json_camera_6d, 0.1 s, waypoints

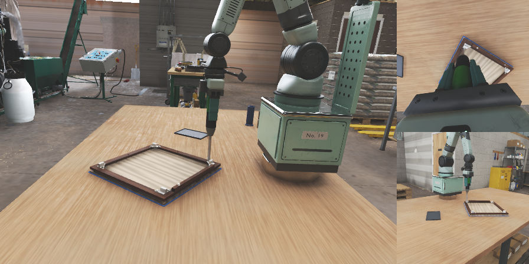R 45 -56 903, -5 95 29, 11 30 -95, 35. Camera 396, 5 -96 -29
{"arm": {"position": [0.045, -0.056, 0.903], "rotation": [0.993, 0.016, 0.121, 0.110, 0.299, -0.948], "gripper": 0.035}}

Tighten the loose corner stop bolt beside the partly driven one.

{"arm": {"position": [0.045, -0.062, 0.899], "rotation": [0.991, 0.017, 0.131, 0.120, 0.294, -0.948], "gripper": 0.025}}
